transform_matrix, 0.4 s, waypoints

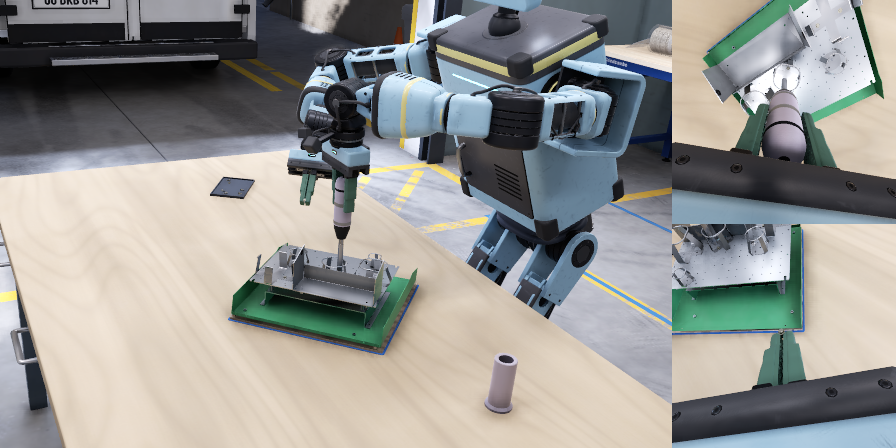R 490 -145 890, 43 62 -66, 83 -56 2, 2. L 545 142 997, -2 1 -100, 1 -100 -1, 36. Base. Camera 1226 1378 1546, -44 -81 -39, -89 45 6
right matrix: 0.359 0.829 0.428 0.490 0.555 -0.559 0.616 -0.145 0.750 0.017 -0.661 0.890; gripper: 0.002
left matrix: 1.000 0.009 -0.022 0.545 0.009 -1.000 0.009 0.142 -0.021 -0.009 -1.000 0.997; gripper: 0.036
base: 0.000 0.000 0.000

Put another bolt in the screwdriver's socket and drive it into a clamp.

right matrix: 0.360 0.831 0.425 0.490 0.561 -0.557 0.613 -0.145 0.745 0.018 -0.666 0.890; gripper: 0.000
left matrix: 1.000 0.006 -0.010 0.543 0.006 -1.000 0.002 0.142 -0.010 -0.002 -1.000 0.997; gripper: 0.000
